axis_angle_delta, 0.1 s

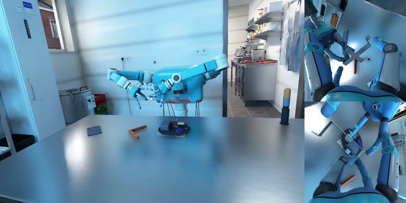R 472 -152 201, 11 82 -56, 98 0 19, 0, tips 0 -3 123, 75 0 122, 0 6 123, -83 0 119. L 427 -117 208, 12 -83 -54, -97 2 -25, 103, tips 0 59 123, 96 0 108, 0 -58 123, -92 0 112. Base. Camera 1599 291 483, -91 -32 -24, -31 95 -9

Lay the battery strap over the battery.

right position: 0.0 0.0 0.1; thumb: 0.0 1.0 -0.6; index: 0.0 0.0 0.0; middle: 0.0 -1.8 -1.2; ring: -0.2 0.0 -0.2
left position: 0.1 -0.7 -0.3; rotation: -0.23 -0.90 0.37 0.1; gripper: 10.3; thumb: 0.0 0.0 0.0; index: 0.0 0.0 0.0; middle: 0.0 0.0 0.0; ring: -0.4 0.0 -0.4
base: 0.0 0.0 0.0
